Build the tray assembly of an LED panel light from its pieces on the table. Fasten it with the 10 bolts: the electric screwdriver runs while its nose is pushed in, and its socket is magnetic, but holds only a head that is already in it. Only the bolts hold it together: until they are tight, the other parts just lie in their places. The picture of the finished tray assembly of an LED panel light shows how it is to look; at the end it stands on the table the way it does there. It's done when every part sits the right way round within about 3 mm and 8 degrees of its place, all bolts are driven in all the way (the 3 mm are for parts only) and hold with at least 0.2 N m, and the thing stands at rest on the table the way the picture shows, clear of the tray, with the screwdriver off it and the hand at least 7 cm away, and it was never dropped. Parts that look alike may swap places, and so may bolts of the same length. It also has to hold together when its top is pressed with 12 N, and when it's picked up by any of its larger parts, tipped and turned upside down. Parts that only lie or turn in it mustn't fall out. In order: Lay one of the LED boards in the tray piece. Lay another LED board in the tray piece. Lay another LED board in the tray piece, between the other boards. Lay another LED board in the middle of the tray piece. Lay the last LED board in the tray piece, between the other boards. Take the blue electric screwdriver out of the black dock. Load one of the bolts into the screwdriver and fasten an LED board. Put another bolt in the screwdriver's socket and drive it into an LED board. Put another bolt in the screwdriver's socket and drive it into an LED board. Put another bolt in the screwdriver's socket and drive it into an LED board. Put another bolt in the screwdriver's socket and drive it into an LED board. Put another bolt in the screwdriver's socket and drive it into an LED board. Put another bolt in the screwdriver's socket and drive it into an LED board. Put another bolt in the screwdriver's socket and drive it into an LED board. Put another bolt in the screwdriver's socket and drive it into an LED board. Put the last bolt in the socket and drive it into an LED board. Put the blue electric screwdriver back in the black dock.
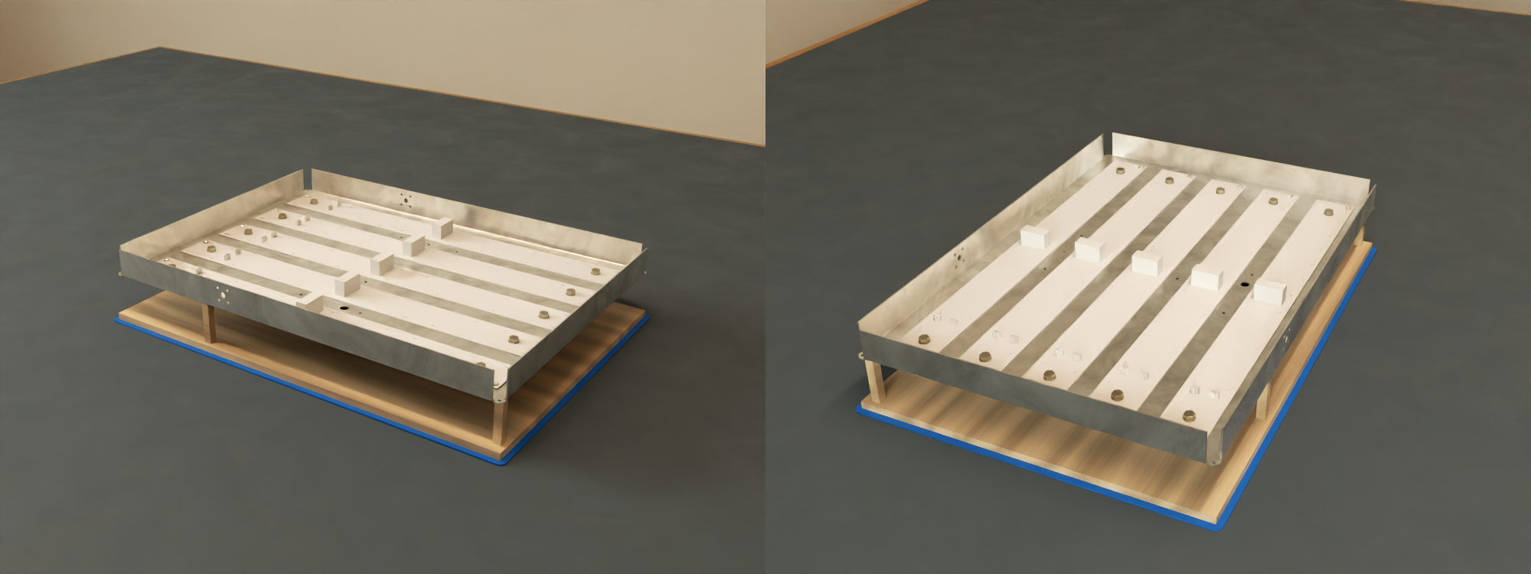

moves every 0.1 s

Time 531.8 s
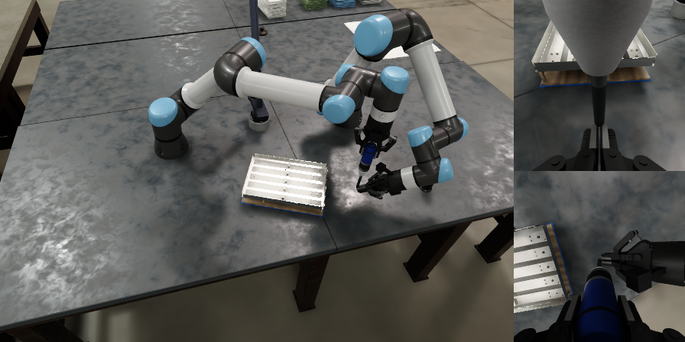C548 R600700456499600499592500460038 L603747454423560521527501596002

hold
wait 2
L500500500500500500514
hold
hold
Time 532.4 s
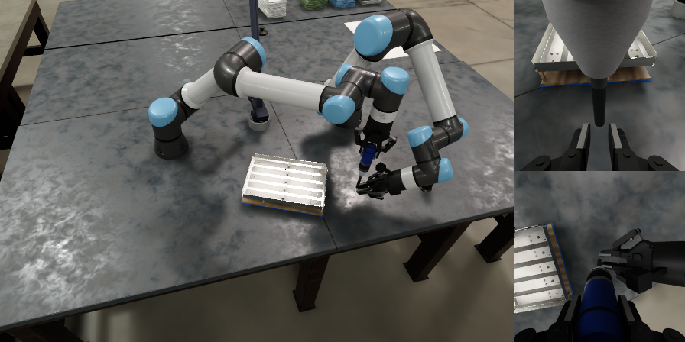C548 R600701456499600499592500460038 L603747454423560521527501596020

R500497500 L500500500500500500487
R500495500
R500493500
R500492500
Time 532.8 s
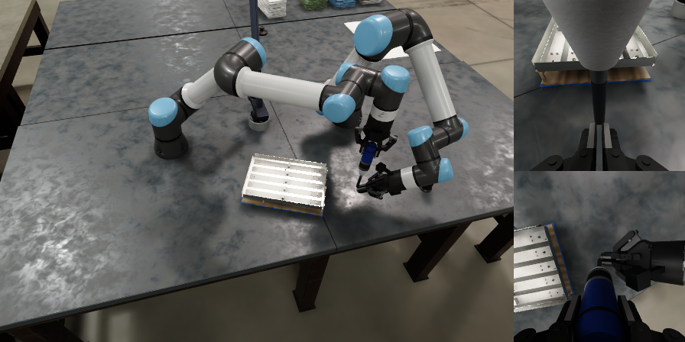C548 R600699456499600499592500460038 L603747454423560521527501596006

R500491500
R500489500
R500490500
R500491500
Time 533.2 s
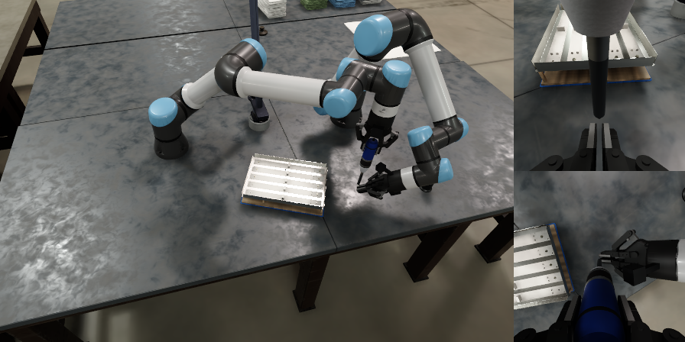C548 R600695456499600499592500460038 L603747454423560521527501596006

R500494500
hold
hold
hold
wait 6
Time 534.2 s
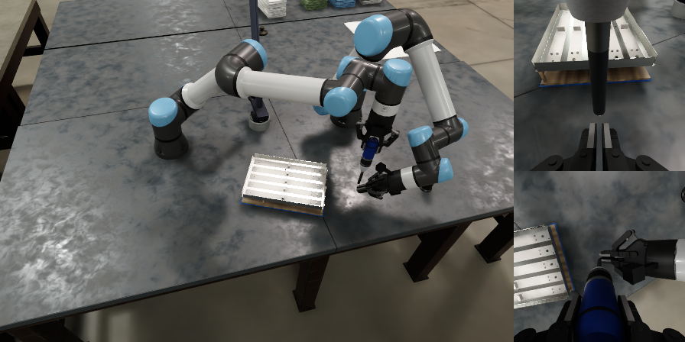C548 R600694456499600499592500460038 L603747454423560521527501596006

hold
hold
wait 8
R499498501 L502500500500500500508
R496494501 L508500498
